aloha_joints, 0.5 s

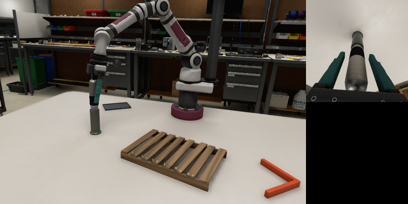R joints 43 35 87 -14 55 -15, 360 -337 156, 13 -12 -98, 68 73 0, 60. Camera 1126 136 428, -91 -27 -31, -29 96 3
[0.754, 0.609, 1.526, -0.251, 0.963, -0.260, 0.75]

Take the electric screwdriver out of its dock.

[0.752, 0.542, 1.429, -0.313, 1.160, -0.319, 0.75]
